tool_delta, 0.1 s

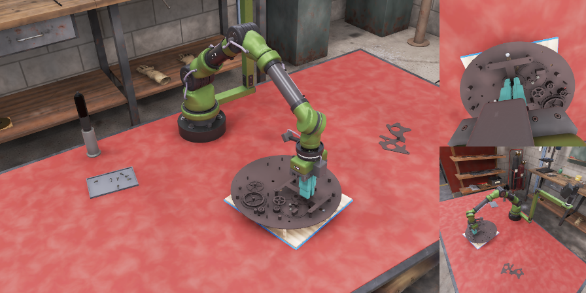R 184 843 929, 0 100 -2, -73 -1 -68, 7. Camera 917, -4 59 81, 100 6 0

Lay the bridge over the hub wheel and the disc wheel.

R501500501501500500493
